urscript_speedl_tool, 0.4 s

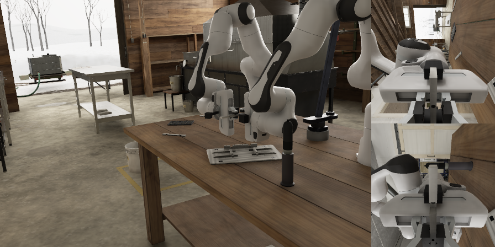R 188 338 1463, 45 -1 -90, 0 100 -1, 6. L 220 338 1462, -45 0 89, -1 100 0, 21. Camera 523, -2 24 97, 100 6 0

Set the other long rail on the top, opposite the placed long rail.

speedl(in_tool([0.000, 0.000, 0.000, 0.00, 0.00, 0.00]), a=5) # right
rq_move(253) # right
speedl(in_tool([-0.001, -0.001, -0.051, 0.00, 0.00, 0.00]), a=5) # left
rq_move(189) # left
